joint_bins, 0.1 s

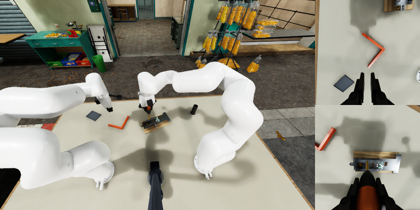R joints 12 8 35 112 -6 62 27, 408 24 206, -1 -1 -100, 38 -92 1, 35. L joints -23 -18 25 139 9 58 -78, 433 310 199, 0 0 -100, -96 -28 0, 13. Camera -83 -6 805, 65 -5 -76, -8 -100 0

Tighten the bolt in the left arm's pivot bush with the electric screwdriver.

128 128 128 128 128 128 128 57 128 128 128 128 128 128 128 38
